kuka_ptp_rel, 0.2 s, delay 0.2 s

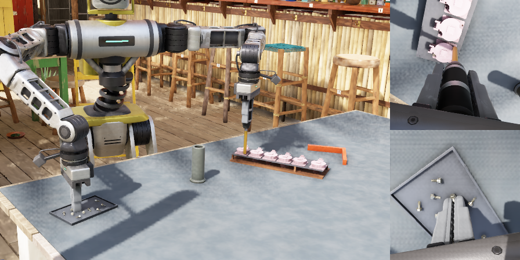R joints 91 31 -126 77 -80 56 127, 505 -214 15, 0 0 -100, -100 -10 0, 2. L joints 85 89 -90 124 -93 86 -101, 321 374 156, 0 0 -100, 70 -71 0, 30. Torso joints 394. Base. Camera 1734 -404 589, -88 37 -29, 38 92 2

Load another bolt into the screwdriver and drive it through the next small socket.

R: GRIP(0.1)
L: PTP_REL {A1 -0.05, A2 -0.01, A3 -0.03, A4 -0.02, A5 -0.04, A6 -0.06, A7 0.00}
L: GRIP(0.0)
